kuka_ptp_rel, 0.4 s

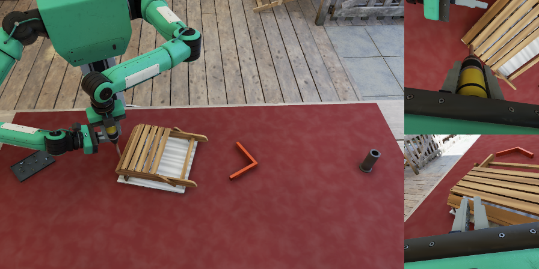R joints 46 50 -67 109 -52 36 -72, 510 -53 122, 2 97 -26, 100 -3 -1, 8. L joints 95 6 -84 75 -87 98 -112, 619 -63 263, -1 0 -100, 3 100 0, 34. Torso joints 586. Base. Camera 1401 -94 1136, -58 27 -77, 41 91 1

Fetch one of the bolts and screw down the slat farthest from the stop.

R: PTP_REL {A1 20.29, A2 -7.95, A3 -19.50, A4 0.44, A5 -23.82, A6 -3.42, A7 31.91}
R: GRIP(9.1)
L: PTP_REL {A1 -0.95, A2 -0.63, A3 -0.88, A4 -4.14, A5 -1.21, A6 -1.04, A7 -3.69}
L: GRIP(0.3)
SET_torso({t1 -1.3})
